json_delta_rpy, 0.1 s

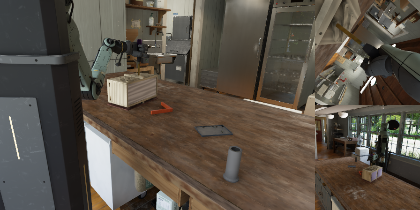R 695 -311 316, -8 -99 -5, 100 -8 -5, 0, tips 44 76 123, 27 50 77, 7 48 77, -13 45 71. Base. Camera -622 -312 425, 95 -3 -32, -3 -100 2

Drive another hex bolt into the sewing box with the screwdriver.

{}
